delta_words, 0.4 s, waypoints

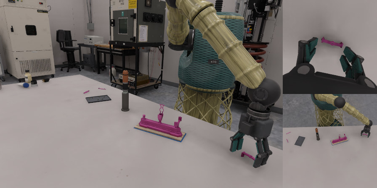R 384 396 546, 0 100 0, 42 0 -91, 79. Camera 429, 1 32 95, 100 -3 0

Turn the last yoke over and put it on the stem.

R right 3 down 19 near 1 ccw 1
